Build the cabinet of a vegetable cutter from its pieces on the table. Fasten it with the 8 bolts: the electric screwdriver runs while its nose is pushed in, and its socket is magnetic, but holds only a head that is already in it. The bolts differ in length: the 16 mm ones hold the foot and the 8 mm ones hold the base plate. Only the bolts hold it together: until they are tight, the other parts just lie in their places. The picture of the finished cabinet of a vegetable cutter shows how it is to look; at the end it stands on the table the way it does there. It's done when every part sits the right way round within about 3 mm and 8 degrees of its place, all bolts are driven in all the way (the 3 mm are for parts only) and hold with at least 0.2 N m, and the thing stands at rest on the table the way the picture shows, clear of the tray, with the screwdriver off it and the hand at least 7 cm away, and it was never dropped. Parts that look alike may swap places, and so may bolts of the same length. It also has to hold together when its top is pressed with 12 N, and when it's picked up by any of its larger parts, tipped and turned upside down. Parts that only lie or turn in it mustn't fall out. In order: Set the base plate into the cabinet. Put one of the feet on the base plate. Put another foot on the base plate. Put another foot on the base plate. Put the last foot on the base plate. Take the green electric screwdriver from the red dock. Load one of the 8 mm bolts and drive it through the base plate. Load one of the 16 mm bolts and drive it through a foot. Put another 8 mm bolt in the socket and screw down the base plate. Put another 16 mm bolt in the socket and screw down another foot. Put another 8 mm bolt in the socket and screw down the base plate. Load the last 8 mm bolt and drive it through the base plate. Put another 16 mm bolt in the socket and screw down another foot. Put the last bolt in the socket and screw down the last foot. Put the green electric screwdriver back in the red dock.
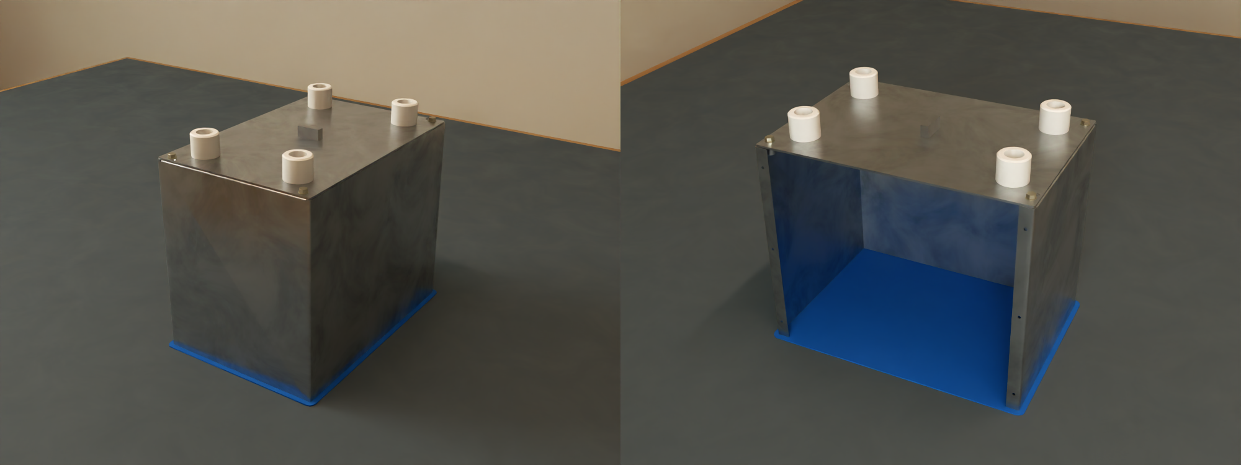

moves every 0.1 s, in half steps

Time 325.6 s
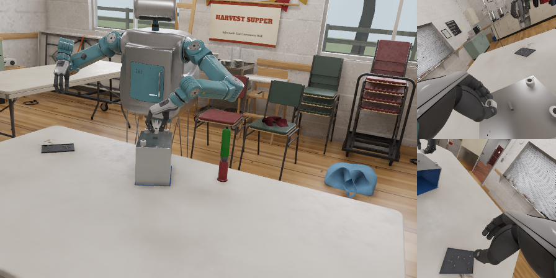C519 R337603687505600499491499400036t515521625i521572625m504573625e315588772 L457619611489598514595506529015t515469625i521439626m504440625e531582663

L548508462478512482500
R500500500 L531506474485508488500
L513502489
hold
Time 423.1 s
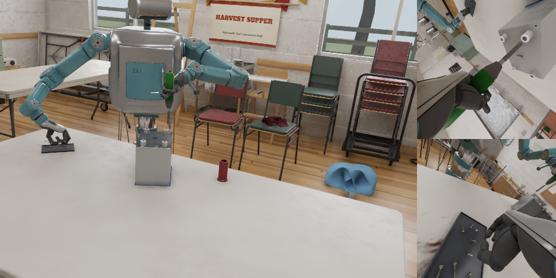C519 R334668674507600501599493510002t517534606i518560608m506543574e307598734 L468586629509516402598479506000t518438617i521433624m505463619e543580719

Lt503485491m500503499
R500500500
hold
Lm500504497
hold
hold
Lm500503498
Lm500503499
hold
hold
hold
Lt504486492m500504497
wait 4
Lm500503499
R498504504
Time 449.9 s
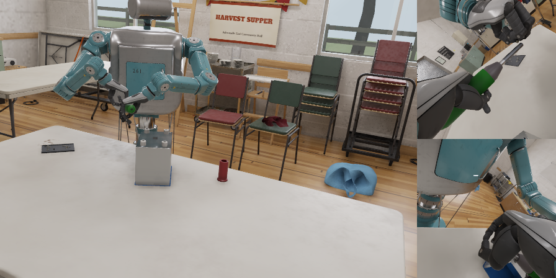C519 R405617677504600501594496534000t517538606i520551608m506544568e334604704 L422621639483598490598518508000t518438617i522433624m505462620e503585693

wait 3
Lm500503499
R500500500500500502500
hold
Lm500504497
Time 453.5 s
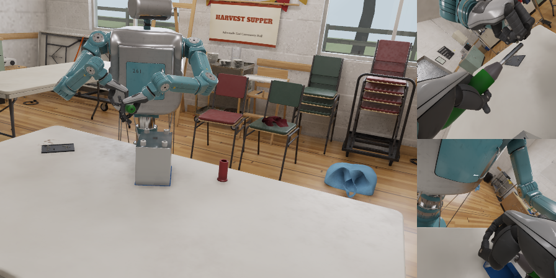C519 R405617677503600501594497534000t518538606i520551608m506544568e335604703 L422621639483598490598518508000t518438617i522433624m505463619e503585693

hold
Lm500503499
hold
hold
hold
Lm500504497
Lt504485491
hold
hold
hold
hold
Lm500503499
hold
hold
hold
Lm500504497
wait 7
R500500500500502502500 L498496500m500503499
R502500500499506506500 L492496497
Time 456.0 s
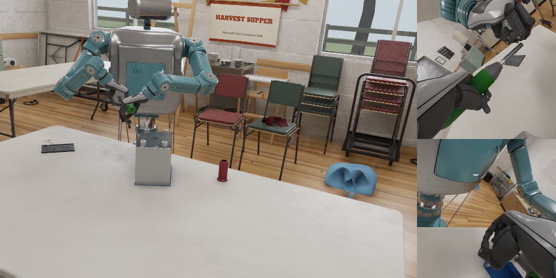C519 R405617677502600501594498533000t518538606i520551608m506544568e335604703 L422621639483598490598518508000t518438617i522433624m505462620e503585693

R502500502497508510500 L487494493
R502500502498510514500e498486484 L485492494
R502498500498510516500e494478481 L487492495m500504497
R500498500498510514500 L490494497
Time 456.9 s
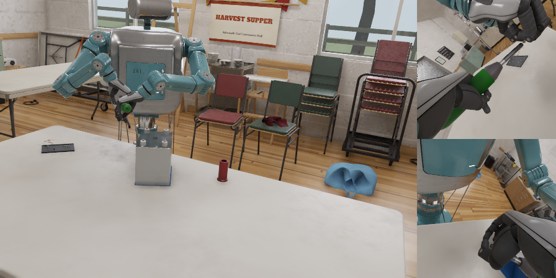C519 R406616677487599499596512524000t518538606i520551608m506544568e335600699 L418620637483598490598518508000t518438617i522433624m505463619e499584692

hold
Lt505484490m500503499
hold
hold
Lm500504497
hold
hold
Lm500503498
Lm500503499
hold
hold
hold
Lm500504497
hold
hold
hold
Lm500503499
hold
hold
Lm500504497
hold
hold
Lm500503498
Lm500503499
hold
hold
Lm500504497
Lt504485491
hold
Lm500503499
hold
hold
Lm500504497
hold
hold
Lm500503498
Lm500503499
hold
hold
hold
Lm500504497
hold
hold
hold
Lm500503499
hold
hold
Lm500504497
hold
hold
Lm500503498
Lm500503499
hold
hold
Lm500504497
hold
hold
Lm500503499
hold
hold
Lm500504497
hold
hold
Lm500503498
Lm500503499
hold
hold
hold
Lm500504497
hold
hold
hold
Lm500503499
hold
hold
Lm500504497
Li500517494
hold
hold
Lm500503499
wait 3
Lm500504497
Li499516495
hold
hold
Lm500503499
hold
hold
Lm500504497
hold
hold
Lm500503498
Lm500503499
hold
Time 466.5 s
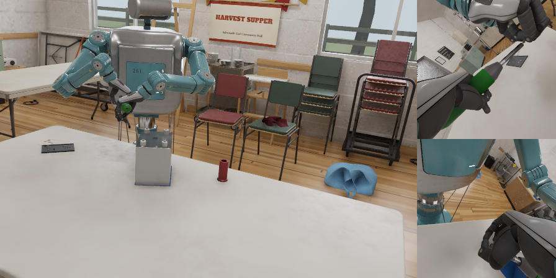C519 R405616677488599499596512524000t518538606i520551608m506544568e335600699 L418620638483598490598518508000t518438617i522433624m505462620e499584692

Li498516494
hold
Lm500504497
hold
hold
hold
Lm500503499
hold
hold
Lm500504497
hold
hold
Lm500503498
Lm500503499
hold
hold
Lm500504497
hold
hold
Lm500503499
hold
hold
Lm500504497
hold
hold
Lm500503498
Lm500503499
hold
hold
hold
Lm500504497
hold
hold
hold
Lm500503499
hold
hold
Lm500504497
hold
hold
Lm500503498
Lm500503499
hold
hold
hold
Lm500504497
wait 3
Lm500503499
hold
hold
Lm500504497
hold
hold
Lm500503498
Lm500503499
hold
hold
Lm500504497
hold
hold
Lm500503499
hold
hold
Lm500504497
hold
hold
Lm500503498
Lm500503499
hold
L500496502
L501494506
L499494506m500504497
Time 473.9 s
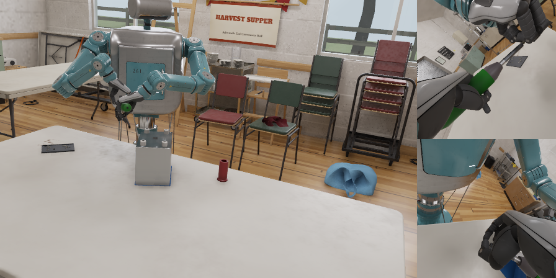C519 R405616677488599499596512524000t518538606i520551608m506544568e335600699 L418620638483598490598518508000t518438617i521433624m505462620e499584692

L499496506
L499498506
hold
L500498502m500503499
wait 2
L498496502m500504497
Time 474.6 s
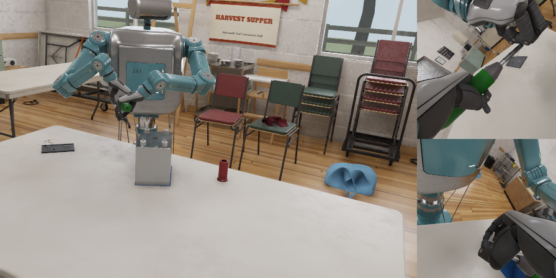C519 R405616677488599499596512524000t518538606i520551608m506544568e335600699 L418620639483598490598518508000t518438617i521433624m505462620e500584692

hold
L498496502
L498498500m500503498
Lm500503499
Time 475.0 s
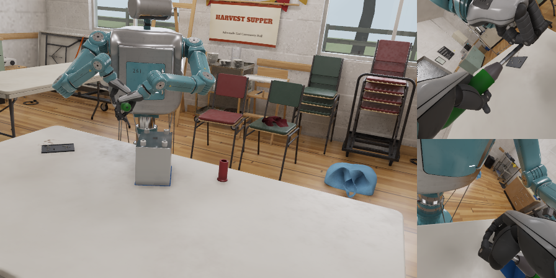C519 R405616677488599499596512524000t518538606i520551608m506544568e335600699 L417620639483598490598518508000t518438617i521433624m505463619e500584692

L500500500
L502500502
L502498502
L502496502m500504497
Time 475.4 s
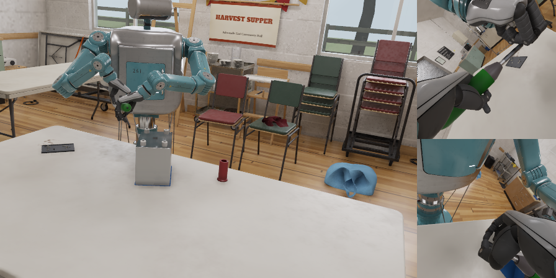C519 R406616677488599499596512524000t518538606i520551608m506544568e335600699 L417620639483598490598518508000t518438617i521433624m505462620e500584692

L500496502
L498496502
R500502500
Lm500503499
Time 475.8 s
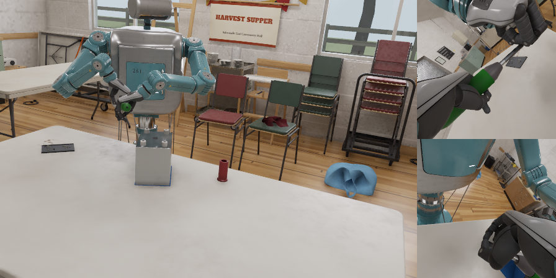C519 R406617677488599499596512524000t518538606i520551608m506544568e335600699 L417620640483598490598518508000t518438617i521433624m505463619e500584692

hold
L498498502
Lm500504497
L500498502
hold
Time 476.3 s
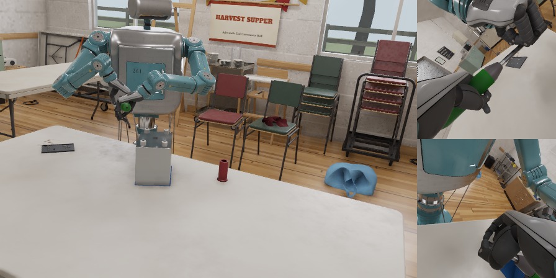C519 R405617677488599499596512524000t518538606i520551608m506544568e335600699 L417620640483598491598518508000t518438617i521433624m505463619e500584692

Lm500503498
L500496500m500503499
L502496498
L502496496
L503494492
L503494492m500504497
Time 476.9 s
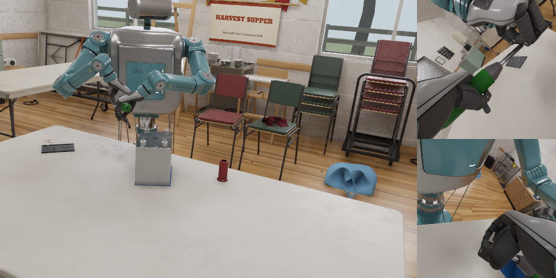C519 R406617677488599499596512524000t518538606i520551608m506544568e335600699 L417620639483598490598518508000t518438617i521433624m505462620e500584692

L505494489
Rt500502500
L502496496
Lm500503499
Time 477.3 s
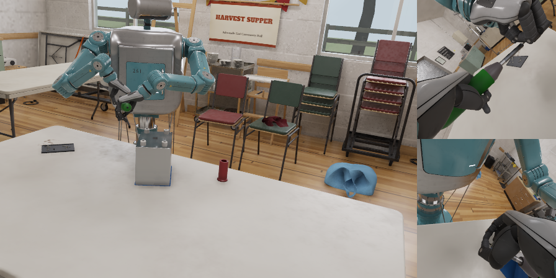C519 R406617677488599499596512524000t518539606i520550608m506544568e335600699 L418619637483598490598518508000t518438617i521433624m505463619e499584692

Rt500502499i500499499
Rt500502499
Lm500504497
hold
hold
Lm500503498
Lm500503499
hold
hold
Lm500504497
hold
hold
Lm500503499
hold
hold
Lm500504497
hold
hold
Lm500503498
Lm500503499
hold
hold
hold
Lm500504497
hold
hold
hold
Lm500503499
hold
hold
Lm500504497
hold
hold
Lm500503498
Lm500503499
hold
hold
hold
Lm500504497
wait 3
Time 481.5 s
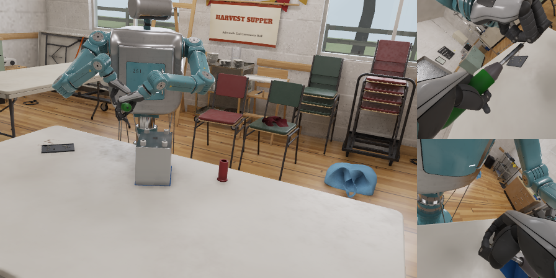C519 R405617677488599499596512524000t518540606i520550607m506544568e335600699 L418619637483598490598518508000t518438617i521433624m505463619e499583692

Lm500503499
hold
hold
Lm500504497
hold
hold
Lm500503498
Lm500503499
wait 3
Lm500504497
hold
hold
Lt505484490
Lm500503499
hold
hold
Lm500504497
hold
Lt504485491
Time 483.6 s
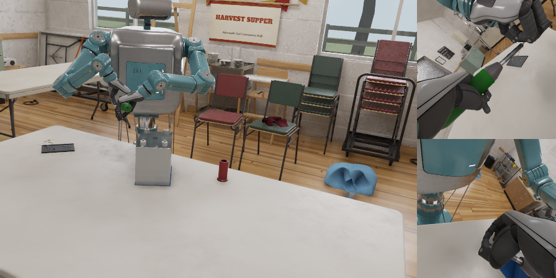C519 R405617677488599499596512524000t518540606i520550607m506544568e335600699 L418619637483598490598518508000t518438617i521433624m505463619e499583692

Lm500503499
hold
hold
Lm500504497
hold
hold
Lm500503498
hold
hold
hold
Lm500503499
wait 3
Lm500504497
hold
hold
Lm500503499
hold
hold
Lm500504497
hold
hold
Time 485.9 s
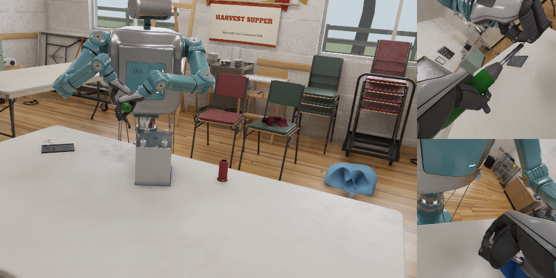C519 R405617677488599499596512524000t518540606i520550607m506544568e335600699 L418619637483598490598518508000t518438617i521433624m505463619e499583692

Lm500503499
hold
hold
Lm500504497
hold
hold
Lm500503498
Lm500503499
hold
hold
Lm500504497
hold
hold
Lm500503499
hold
hold
Lm500504497
hold
hold
Lm500503499
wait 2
Lm500504497
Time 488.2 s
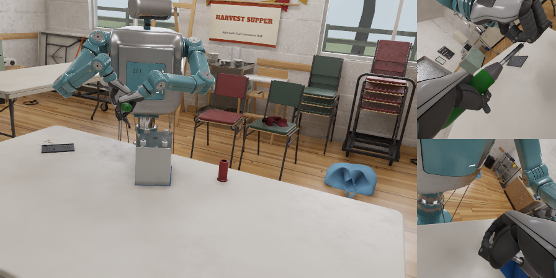C519 R405617677488599499596512524000t518540606i520550607m506544568e335600699 L418619637483598490598518508000t518438617i521433624m505462620e499583692

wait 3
Lm500503499
hold
hold
Lm500504497
hold
hold
Lm500503499
hold
hold
Lm500504497
hold
hold
R498500502 L502496498m500503498
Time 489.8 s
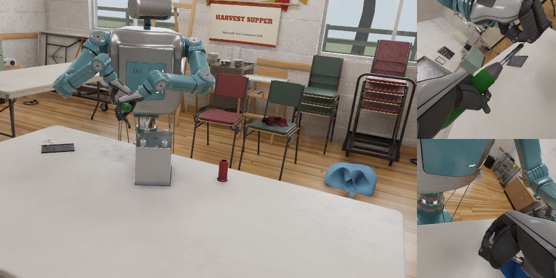C519 R405617677488599499596512524000t518540606i520550607m506544568e335600699 L418619637483598490598518508000t518438617i521433624m505463619e499583692

R487508511500504500500t500501500i500501500m500499501 L506494483
R472518523500508500500t500497500i499505500m500499504 L512488466
R450532522500518498500t500494501i499509501m500500506 L524480461492502499500
R433546511501526494500t500494500i499508500 L534472466481504496500m500503499
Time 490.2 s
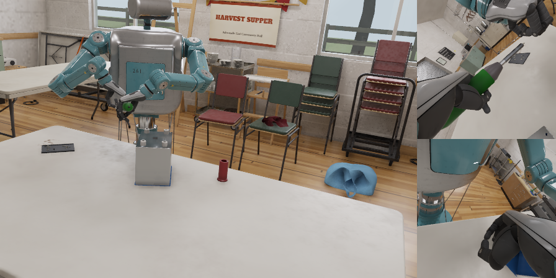C519 R398622681489599500598511515000t518536607i519557608m507543573e328602705 L422617630483598487598518507000t518438617i521433624m505463619e497581690

R424552504501532494500i499505500 L542468481473504493500
R422552503499532494500 L542468499467504492500
R422552503499532494500 L545470509465504490500e568494519
R422552503499532494500 L546470513465506492500m500504497
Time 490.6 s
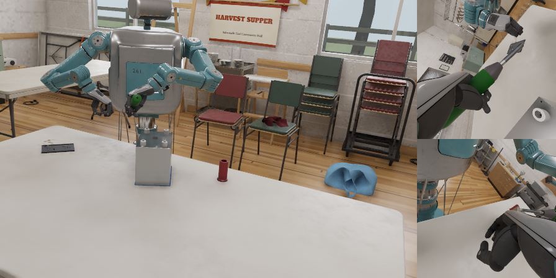C519 R381633681494600503599506491003t518534606i518560607m507544574e311600724 L432610629488592463599512500000t518438617i521433624m505462620e508580693

R422552501498532496500 L544470511465506492500
R422554501498534496500 L543472509465506492500
R420554503497534494500 L543472509465506490500m500503499
R420552503497532494500e470464572 L545470509465506490500
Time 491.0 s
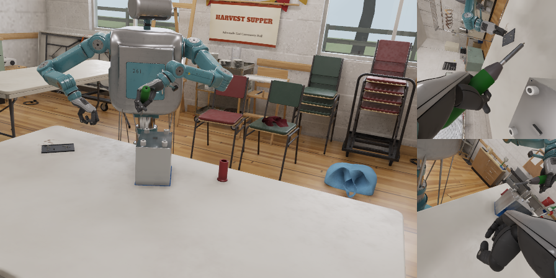C519 R365644682499600502594502466003t518534606i518560607m507544574e300592742 L441604630492580440600505493000t518438617i521433624m505462620e521579698

R420552503498532496500 L545470509465506492500
R422554505498532496500 L545472509465506492500m500504497
R422556505496532496500 L545474509465504492500
R422554505496534496500 L543472507465504492500
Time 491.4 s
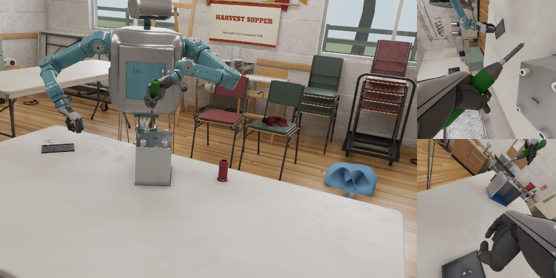C519 R348656682503600499583497445003t518534606i518560607m507544574e298587754 L451598631494561421599497489000t518438617i521433624m505463619e531579706

R424554504496534496500 L543474507465506492500
R426552504496532496500 L545474507465506490500m500503499
R434546503496528498500 L545474507467506490500
R446538502498522498500 L545474507467506492500
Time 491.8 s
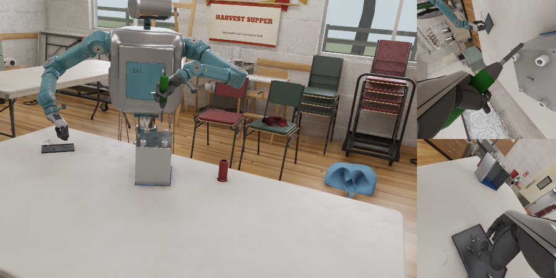C519 R333666683505600496569493428003t518534606i518560607m507544574e300590763 L460591631493538408598487487000t518438617i521433624m505462620e540578715

R468524502498512500500 L545484505467504492500
L543494503467504492500m500504497
L527512503477504494500
L510530501
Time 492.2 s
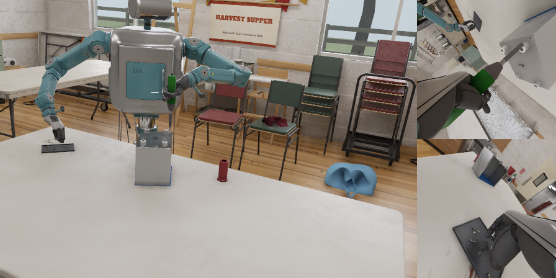C519 R330668683505600495567493426003t518534606i518560607m507544574e301591765 L468591632491519402597480488000t518438617i521433624m505463619e546578724

L500528500
L498512500m500503499
hold
hold
hold
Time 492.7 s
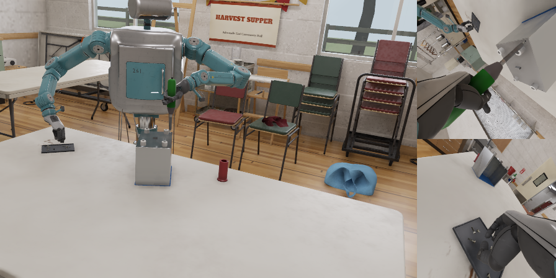C519 R330668683505600495567493426003t518534606i518560607m507544574e301591765 L467594632492519402597480488000t518438617i521433624m505462620e546580725

Lm500504497
hold
hold
hold
hold
Lm500503499
hold
hold
hold
Lm500504497
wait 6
Lm500503499
hold
hold
hold
Lm500504497
hold
hold
hold
Lt503485491
hold
Lm500503499
hold
hold
hold
Lm500504497
hold
Lt504485491
hold
hold
hold
Lm500503499
hold
hold
hold
Lm500504497
hold
hold
hold
hold
hold
Lm500503499
hold
hold
hold
Lm500504497
hold
hold
hold
hold
hold
Lm500503499
hold
hold
hold
Lm500504497
hold
hold
hold
hold
hold
Lm500503499
hold
hold
hold
Lm500504497
hold
hold
hold
hold
Lm500503499
hold
hold
hold
Lm500504497
hold
hold
hold
hold
hold
Lm500503499
hold
hold
hold
Lm500504497
hold
hold
hold
hold
hold
Lm500503499
hold
hold
hold
Lm500504497
hold
hold
hold
hold
Lm500503499
hold
hold
hold
Lm500504497
hold
hold
hold
hold
hold
Lm500503499
hold
hold
hold
Lm500504497
hold
hold
hold
hold
hold
Lm500503499
hold
hold
hold
Lm500504497
hold
hold
hold
hold
Lm500503499
hold
hold
hold
L500500500m500504497
L500504500502500502500
L500506500
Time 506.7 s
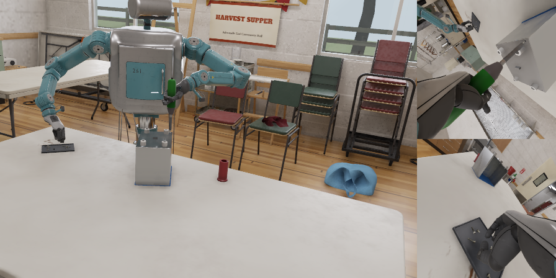C519 R330668683505600495567493426003t518534606i518560607m507544574e301591765 L468594631492519402597480488000t518438617i521433624m505463619e546580725

L500504500
hold
hold
Lm500503499
hold
hold
hold
Lm500504497
hold
hold
hold
hold
Lm500503499
hold
hold
hold
Lm500504497
hold
hold
hold
hold
hold
Lm500503499
hold
hold
hold
Lm500504497
hold
hold
hold
hold
Lm500503499
hold
hold
hold
Lm500504497
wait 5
Lm500503499
hold
hold
hold
Lm500504497
hold
hold
hold
hold
Lm500503499
hold
hold
hold
Lm500504497
hold
hold
hold
L498500500
hold
Lm500503499
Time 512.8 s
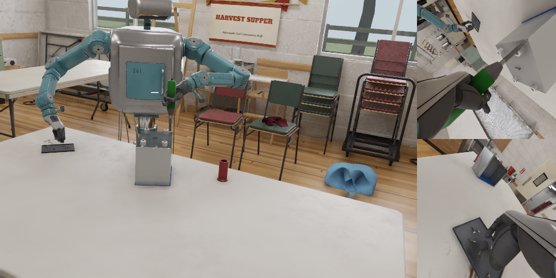C519 R330668683505600495567493426003t518534606i518560607m507544574e301591765 L467595631491519402597480488000t518438617i521433624m505462620e545581725

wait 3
Lm500504497
hold
L500498502
hold
hold
L498498502
L496498500m500503499
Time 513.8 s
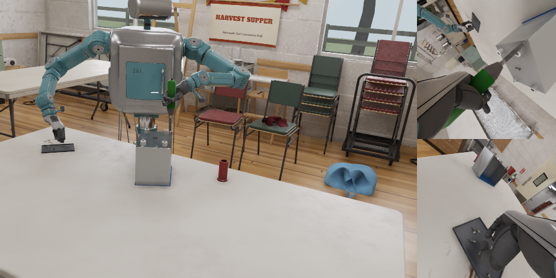C519 R330668683505600495567493426003t518534606i518560607m507544574e301591765 L467595632492519402597480488000t518438617i521433624m505463619e546581725

L498498498
hold
L502498498
L502498500m500504497
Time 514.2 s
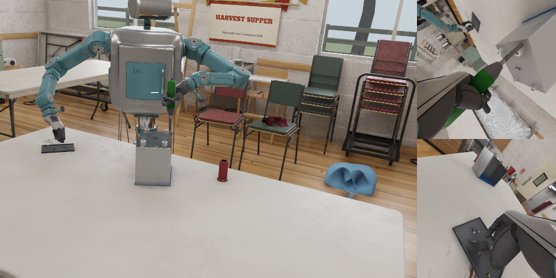C519 R330668683505600495567493426003t518534606i518560607m507544574e301591765 L467595631491519402597480488000t518438617i521433624m505462620e545581724

L502500502
L502500504
L500500504
L496498504
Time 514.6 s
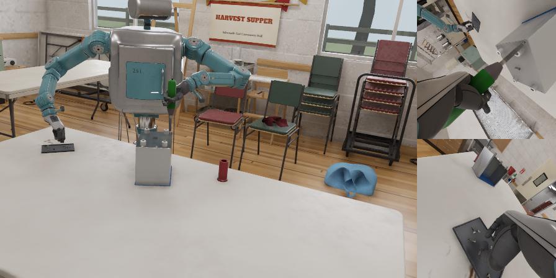C519 R330668683505600495567493426003t518534606i518560607m507544574e301591765 L468595631492519402597481488000t518438617i521433624m505463619e546581725

L494498503m500503499
L496500498
L498498496
L502498498
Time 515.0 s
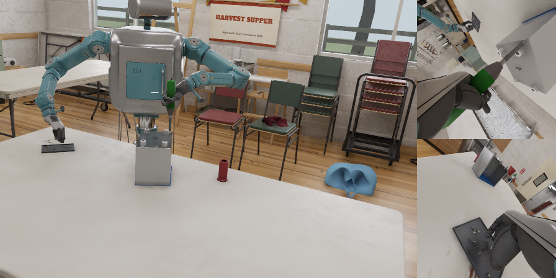C519 R330668683505600495567493426003t518534606i518560607m507544574e301591765 L467595631492520402597480488000t518438617i521433624m505462620e545581724

Lm500504497
hold
hold
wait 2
Lm500503499e507474493
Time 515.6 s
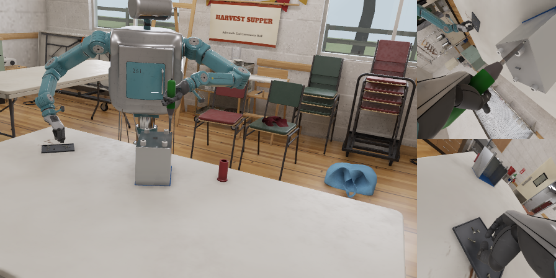C519 R330668683505600495567493426003t518534606i518560607m507544574e301591765 L467595631492519402597481488000t518438617i521433624m505463619e545581724

hold
hold
L500500500
Lm500504497
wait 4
Lm500503499
hold
hold
hold
Lm500504497
hold
hold
hold
